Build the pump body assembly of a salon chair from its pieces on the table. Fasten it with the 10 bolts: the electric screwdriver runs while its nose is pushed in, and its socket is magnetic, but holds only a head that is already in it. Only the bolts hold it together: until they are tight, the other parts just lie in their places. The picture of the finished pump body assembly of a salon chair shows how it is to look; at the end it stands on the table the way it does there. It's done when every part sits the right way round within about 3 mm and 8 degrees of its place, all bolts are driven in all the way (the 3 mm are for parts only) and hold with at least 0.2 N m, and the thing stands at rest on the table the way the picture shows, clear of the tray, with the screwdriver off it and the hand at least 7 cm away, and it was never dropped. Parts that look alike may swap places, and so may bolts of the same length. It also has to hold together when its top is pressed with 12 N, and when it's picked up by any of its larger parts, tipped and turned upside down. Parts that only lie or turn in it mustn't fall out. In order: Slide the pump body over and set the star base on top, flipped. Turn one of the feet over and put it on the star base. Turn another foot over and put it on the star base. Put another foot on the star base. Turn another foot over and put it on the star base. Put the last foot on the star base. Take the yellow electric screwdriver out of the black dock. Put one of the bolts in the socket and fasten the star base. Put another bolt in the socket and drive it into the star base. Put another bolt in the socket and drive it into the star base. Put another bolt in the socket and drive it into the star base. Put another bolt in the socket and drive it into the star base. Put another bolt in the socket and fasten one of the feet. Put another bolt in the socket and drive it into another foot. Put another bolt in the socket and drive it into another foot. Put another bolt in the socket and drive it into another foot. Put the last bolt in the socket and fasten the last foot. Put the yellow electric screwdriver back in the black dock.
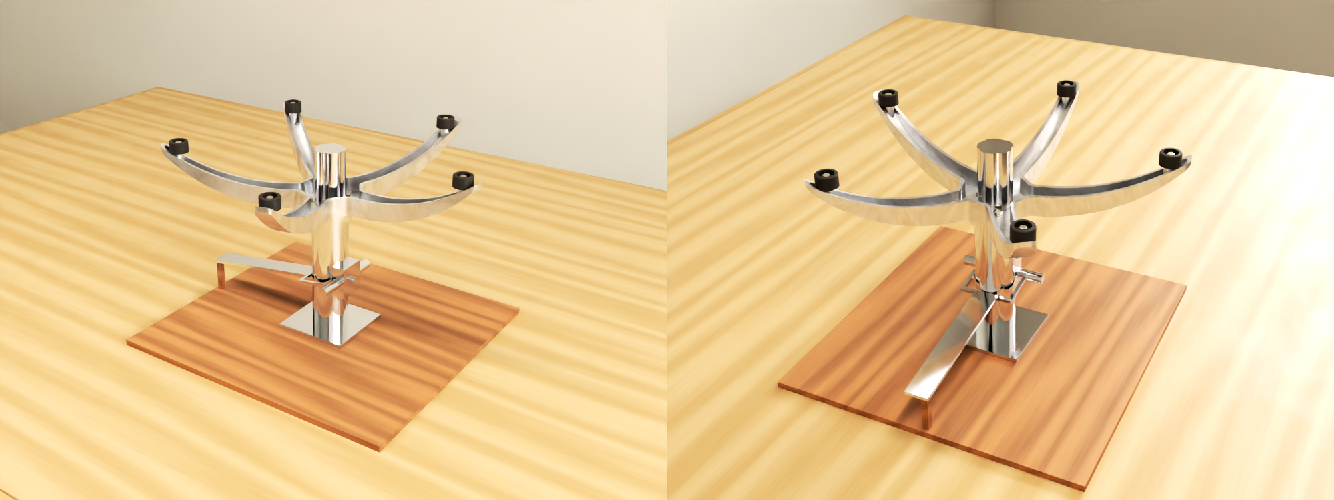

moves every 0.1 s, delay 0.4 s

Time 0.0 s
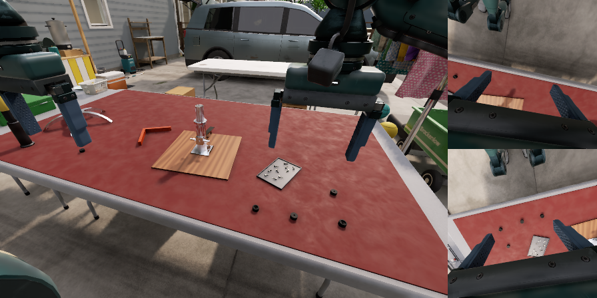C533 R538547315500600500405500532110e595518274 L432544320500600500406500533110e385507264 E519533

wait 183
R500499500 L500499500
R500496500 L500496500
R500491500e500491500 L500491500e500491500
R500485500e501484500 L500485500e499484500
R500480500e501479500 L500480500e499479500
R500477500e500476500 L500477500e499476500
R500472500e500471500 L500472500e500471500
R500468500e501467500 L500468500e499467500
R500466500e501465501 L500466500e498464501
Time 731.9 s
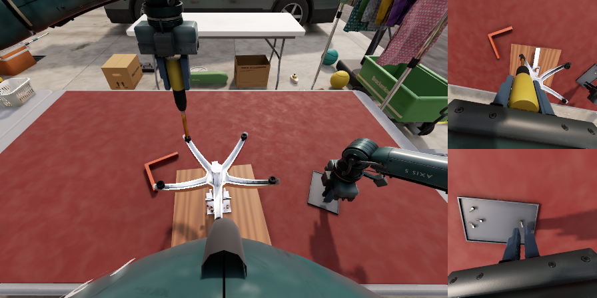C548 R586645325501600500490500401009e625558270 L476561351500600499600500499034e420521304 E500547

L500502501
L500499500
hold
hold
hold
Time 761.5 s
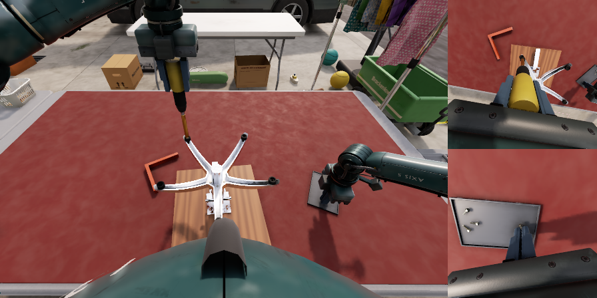C548 R586650325501600500489500401002e624560271 L475563352500600499600500499034e420526305 E500547

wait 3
R499498500500498501500 L500496499
R499494501501496502500 L501493499e500491499
R498490502501490504500 L503487499e503484498
R496487502502484507500 L507482498
R493484502503477510500 L516483495
R490479504505471512500 L526485491e517482500
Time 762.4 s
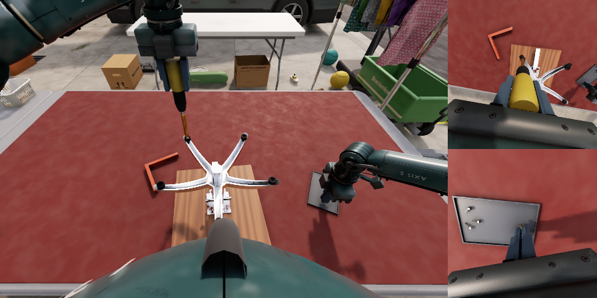C548 R586648325500600500491500400002e624560270 L475562352500600499600500499034e420526305 E500547

R489477505507467514500 L536490487
R488476504508464515500 L543494484
R488476504510463516500 L548497483
R488475504513463516500 L549496484
R488475504516464516500 L549497481
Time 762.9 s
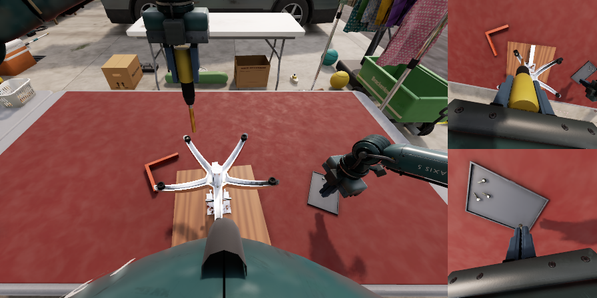C548 R582640327483599503529507404002e627557267 L484555349500600499600500499034e425519305 E500547

R488475503518464516500 L548499479
R488475504520465516500 L544500481
R488475505522467516500 L539499485
R486476506524468516500 L530499489
R484477507526470516500 L520500492
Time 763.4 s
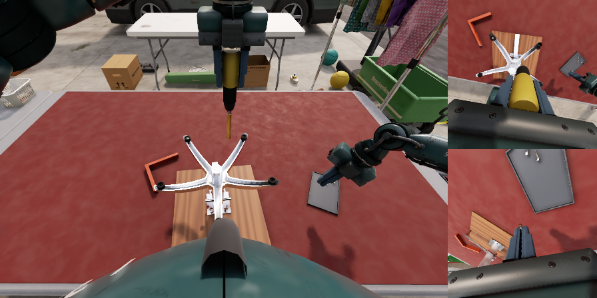C548 R576627329454589503574540446002e630555262 L509554340500600499600500499034e442515306 E500547

R479480507527472516500 L510500496
R475483507529473516500
R472487506531475516500e494511507
R468489505533477516500 Le499496499
R466489506534480515500 L500499499
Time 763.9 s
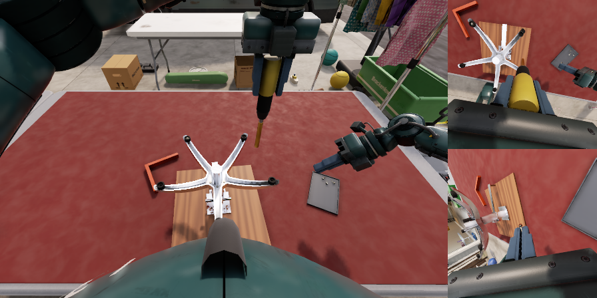C548 R568614332429570503570570514002e630557261 L525554333500600499600500499034e457515305 E500547

R464491506535482515500
R463491505535484516500
R463490504535486516500
R466489503532489514500
R468490501528492512500
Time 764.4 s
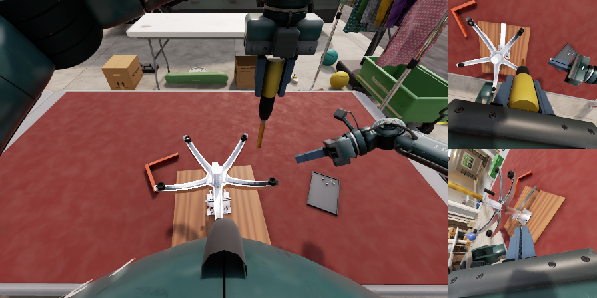C548 R552607336411545503531557576002e626564265 L525555333500600499600500499034e457514305 E500547

R472492500521494509500
R475493498515496506500
R479494497508498503500
R484494496
R489496497501500501500
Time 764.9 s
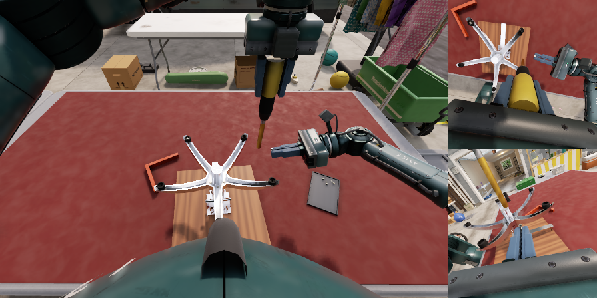C548 R534602337402520501503510599002e618576268 L525555333500600499600500499034e457514305 E500547

R493498498
R495500499500500500500
R498500499
hold
hold
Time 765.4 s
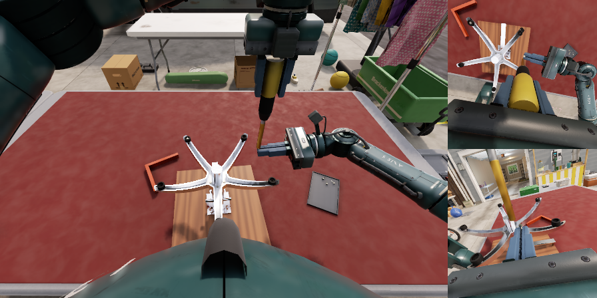C548 R525600336401515501500499600002e614580270 L525555333500600499600500499034e458514305 E500547

hold
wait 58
R500499498497500500500
R500498496492500500500
R501496495488500500500
R501494494486500500500
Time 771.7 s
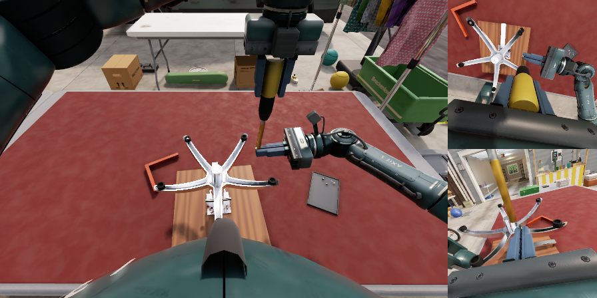C548 R524600336401516501500499600002e614580270 L525555333500600499600500499034e457514305 E500547

R500495495489500500500
R500497497494500500500
R500498499
R500498500
hold
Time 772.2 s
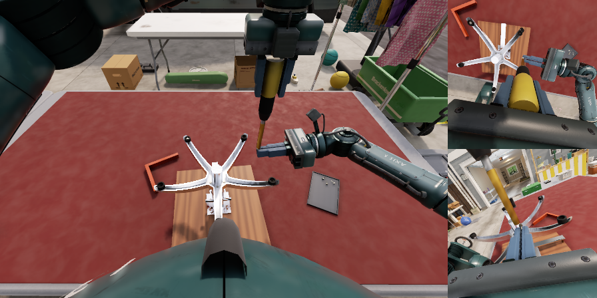C548 R525598333401515498501517599002e615579270 L525555333500600499600500499034e457514305 E500547

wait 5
R500499499 L500499500
hold
R500498498
R500498498501500500500
R500499498505500500500
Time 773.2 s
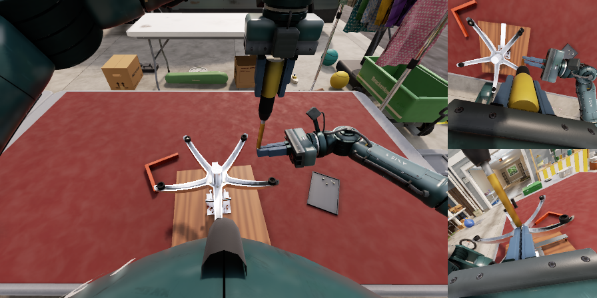C548 R525597333401515497501520598002e616578270 L525555333500600499600500499034e457514305 E500547

R500500499510500501500
R500500500513499501500 L500500501501503500500
R500500501513499500500 L499500501501507500500
R500499502509500500500 L499500501501514500500
R500499501505500500500 L499500501501520500500
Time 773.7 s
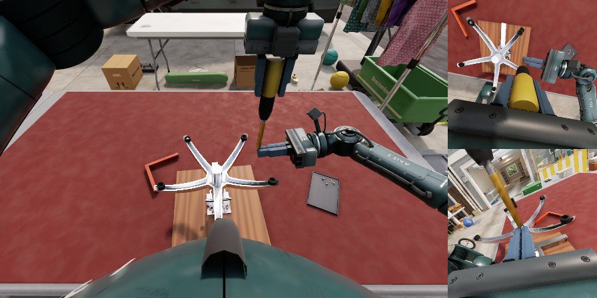C548 R525597332401516498501517599002e616578269 L525554333500600499600500499034e458514305 E500547

L499500501501525500500
R501499500 L499500501501527500500
L499499501501528500500
L499499500501529500500
R500500500 L498500501501529500500
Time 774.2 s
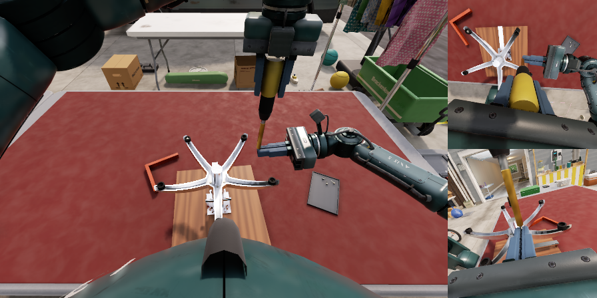C548 R525597333401516501501499600002e616579268 L525554333500600498598500480034e458515305 E500547

L499500501501528500500
L499499501501528501500
L500499500501528501500
L500500500501527500500
L499500501501523500500
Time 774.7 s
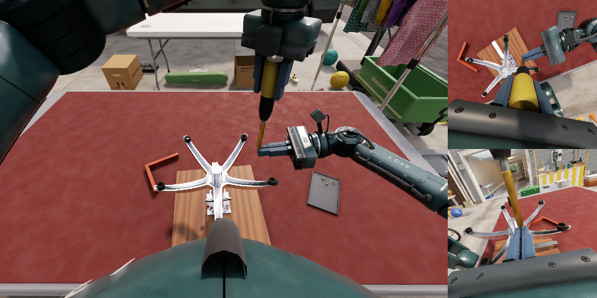C548 R525597333401516501500499600002e616579268 L524555333500600499575499434034e457516306 E500547

L499500501500509500500
L500500500500496500500
R500501500 L500500500501492500500
L500499500501494501500
R500501500
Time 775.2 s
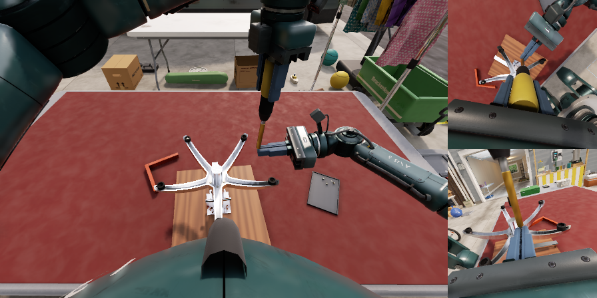C548 R525597333401516501500499600001e616579268 L524555333500600499536499407034e457517306 E500547

hold
L500499500501499500500
hold
hold
hold
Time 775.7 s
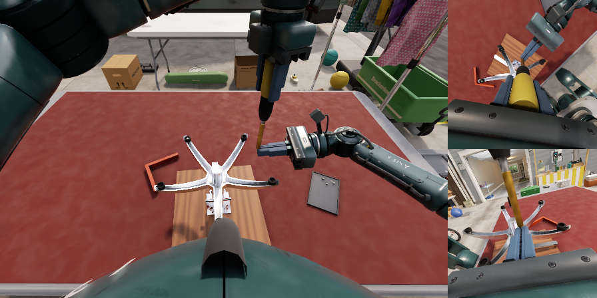C548 R525597333401516500500499600001e616579268 L524555333499600499542499409034e457517306 E500547

hold
R500501499
hold
hold
hold
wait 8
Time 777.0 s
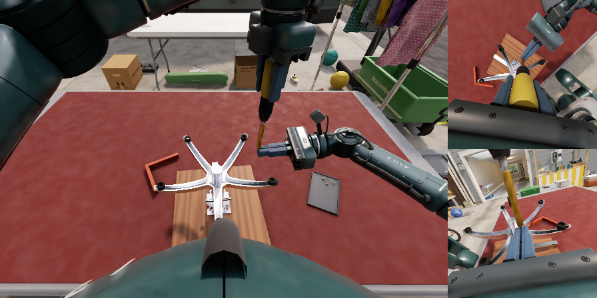C548 R525597333401516501500499600001e616580268 L524555333500600499543499410034e457517306 E500547

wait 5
R500501500500500500514
R500501500500500500509
hold
hold
hold
R500500500 L500499500
R500501499
R500503499
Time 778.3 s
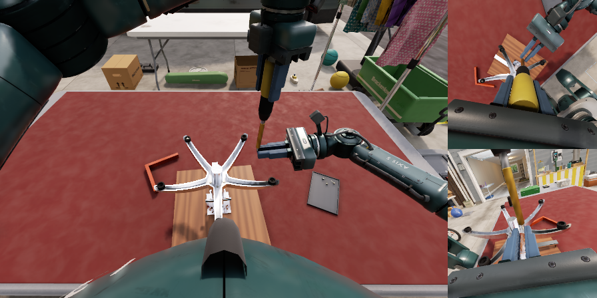C548 R525598333401516501500499600010e616580268 L524555334499600500543500410034e457517306 E500547

R500503499500500500505
R503503499
R508502499500500500497
R516502501502500498500
R524503502504500496500
R532505503507499493500 L497499498500498500500
R538506504510498490500 L492499496500496500500
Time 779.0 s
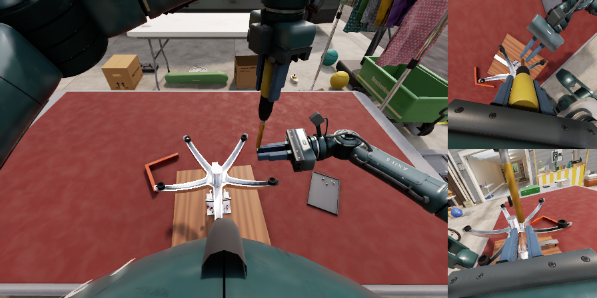C548 R525599333401516500500499600015e616580268 L524555334499600500543500410034e457517306 E500547

R543507507514497486500 L485498493500492500500
R546508509518496483500 L480498491500488500500e476494500
R547509510520495480500 L472498488500483500500e467488497
R547509511520493479500e510480499 L465498484499479500500
R545511511520492478500 L459498482499476500500
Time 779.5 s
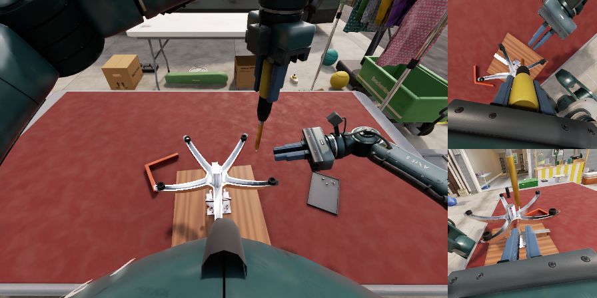C548 R539601334403525501499489599012e620576265 L523555333499600500545500411034e455517306 E500547

R545514511520490477500 L457499483500475500500
R544520510520489475500 L456499483500475500500
R542525509519487474500 L457499483499475500500
R539531509518485473500 L457499482499475500500
R536535508517483471500 L457499481500475500500e458496480
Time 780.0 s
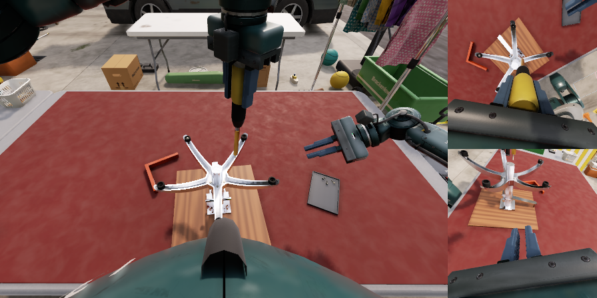C548 R563606339417556506479460589012e626566263 L507554326500600499571500430034e437513305 E500547

R533538507517481470500 L460500482500477501500
R532539506515480469500 L463501483500479501500
R529540506512481470500 L468502485499483500500
R526539506511481470500 L471503486499486500500
R521533505508484474500 L477503489500491500500
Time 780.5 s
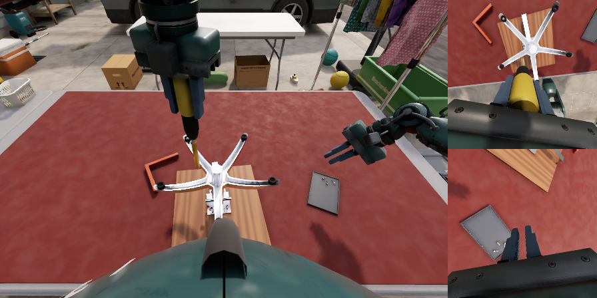C548 R585620344449585513437453562012e627563263 L484554317500600500595500469034e413512298 E500547

R516527504506487479500 L483503493
R510519502504491486500 L489502496500499500500
R505514500502494491500 L493502498
R502507500501497495500
hold
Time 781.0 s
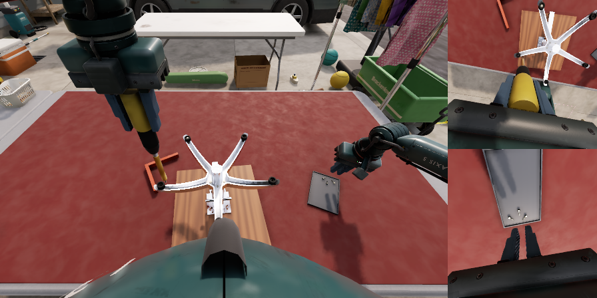C548 R600640347492597523404486526012e625566265 L468556309500600499600500497034e397514288 E500547

L500499500
hold
hold
hold
hold
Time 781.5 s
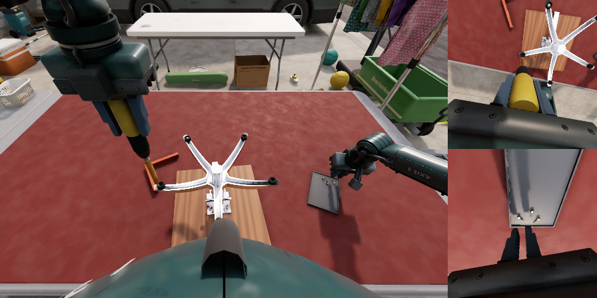C548 R603646348505596527401501516012e624568266 L464557308500600499600500498034e394515286 E500547

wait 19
L500500501
L500502503
L499503505
L498504507
L498504506
L499504504
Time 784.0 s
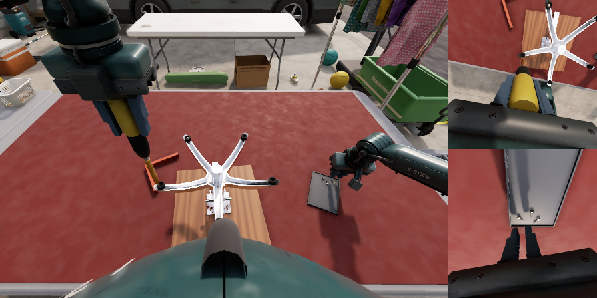C548 R603646348505596527401501516012e624568266 L464557308500600499600500498034e394515286 E500547

L500504502
L501503501
hold
hold
L500499500
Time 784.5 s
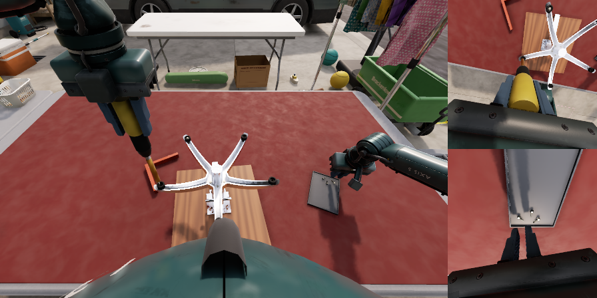C548 R603646348505596527401501516012e624568266 L464560311500600499600500498034e394517286 E500547

hold
hold
hold
hold
hold
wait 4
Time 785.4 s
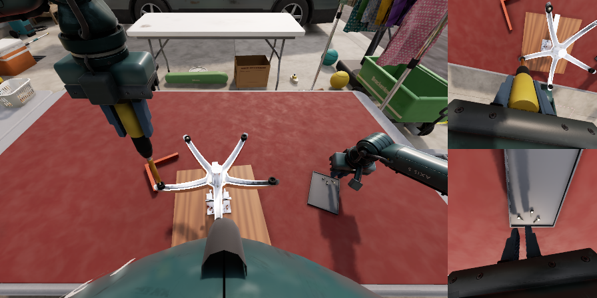C548 R603646348505596527401501516012e624568266 L464561311500600499600500498034e394517287 E500547

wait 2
L501500500
L501501499
L501502499
L500503499
L500503500
L500503500
L500502500
L500502499
L500503499
